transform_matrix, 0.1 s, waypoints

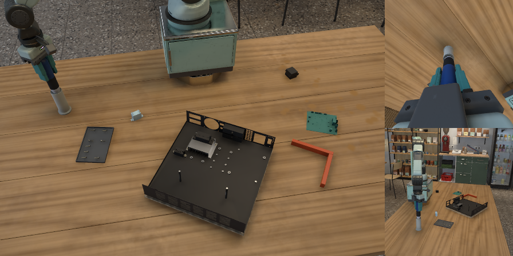R 140 -520 180, 0 1 -100, -83 56 0, 32. Camera 1050 -164 892, -64 8 -76, 15 99 -2
matrix: -0.562 -0.827 0.002 0.140 -0.827 0.562 0.008 -0.520 -0.008 0.002 -1.000 0.180; gripper: 0.032

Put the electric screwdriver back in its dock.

matrix: -0.562 -0.827 0.003 0.141 -0.827 0.562 0.008 -0.520 -0.009 0.002 -1.000 0.178; gripper: 0.022
